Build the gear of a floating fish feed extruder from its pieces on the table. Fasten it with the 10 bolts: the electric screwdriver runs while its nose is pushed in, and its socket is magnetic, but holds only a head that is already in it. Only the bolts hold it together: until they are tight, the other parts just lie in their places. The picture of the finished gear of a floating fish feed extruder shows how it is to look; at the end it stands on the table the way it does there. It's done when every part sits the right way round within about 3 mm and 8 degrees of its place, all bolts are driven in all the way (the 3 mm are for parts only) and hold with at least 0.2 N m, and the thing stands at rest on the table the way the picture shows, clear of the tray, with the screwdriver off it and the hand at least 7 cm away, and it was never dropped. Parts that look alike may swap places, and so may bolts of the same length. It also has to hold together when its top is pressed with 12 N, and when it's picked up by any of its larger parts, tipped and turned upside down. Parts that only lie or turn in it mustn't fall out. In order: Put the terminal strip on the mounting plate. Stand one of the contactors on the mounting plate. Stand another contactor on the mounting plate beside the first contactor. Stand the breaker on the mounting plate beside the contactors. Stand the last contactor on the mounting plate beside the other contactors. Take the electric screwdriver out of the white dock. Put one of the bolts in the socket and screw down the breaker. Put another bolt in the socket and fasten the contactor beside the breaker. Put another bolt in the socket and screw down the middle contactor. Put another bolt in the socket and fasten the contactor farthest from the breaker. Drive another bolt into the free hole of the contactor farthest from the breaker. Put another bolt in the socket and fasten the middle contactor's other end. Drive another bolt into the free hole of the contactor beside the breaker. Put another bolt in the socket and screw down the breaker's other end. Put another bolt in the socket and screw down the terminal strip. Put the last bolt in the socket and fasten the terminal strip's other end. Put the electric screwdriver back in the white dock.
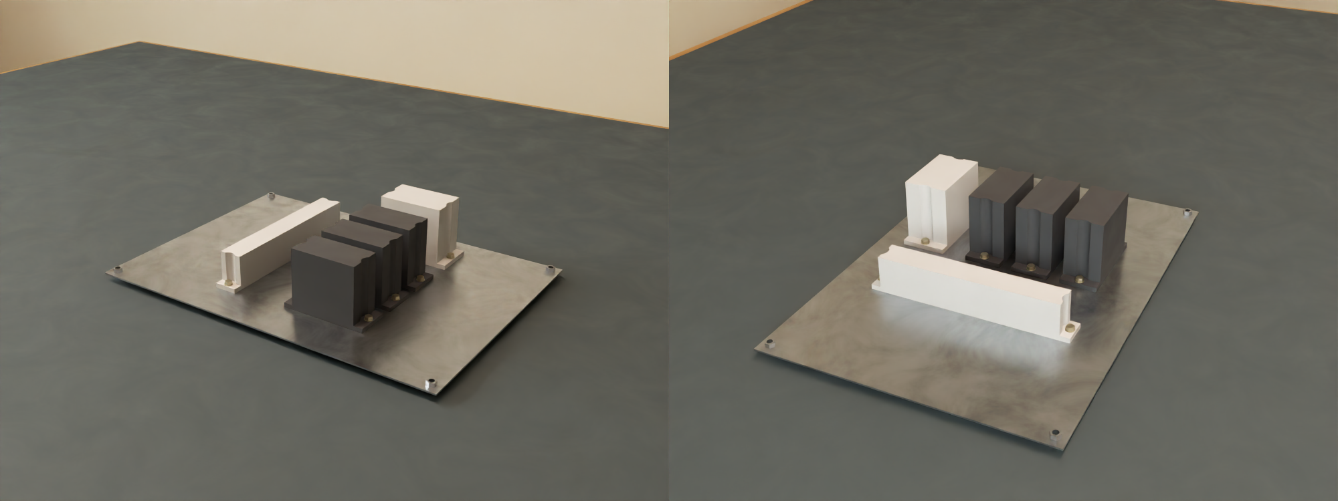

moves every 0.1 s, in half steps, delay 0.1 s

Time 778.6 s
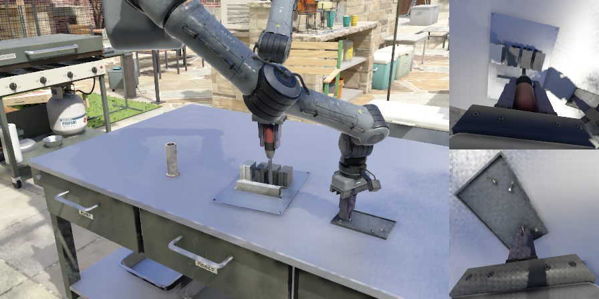C522 R578652500497600505415500447001e522554461 L531617549503600508590500456034e548505601

R498494499498500499500
R499482498 L500506500
R499472498
R499472498
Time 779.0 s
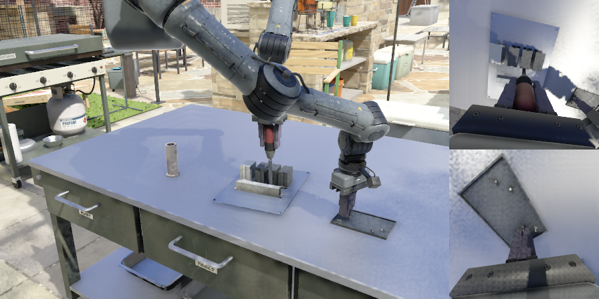C522 R578648500497600504415500447001e522554459 L531617549503600508590501456034e548505601

R499472498500498500500
R496470501502496499500
R488472499506488491500
R476476496513474481500
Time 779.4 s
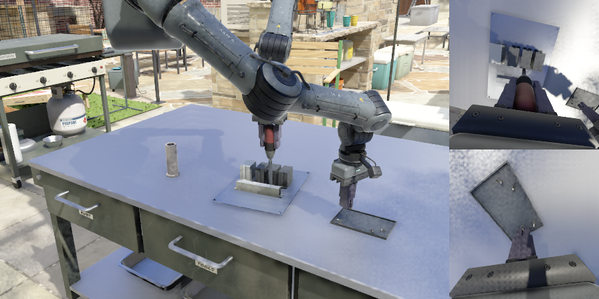C522 R577642500500600506418504443001e520553453 L531617549503600507590501456034e548505601

R466482495518464472500
R461488498517458467500
R461492500516456463500
R461492500515456460500 L498504501
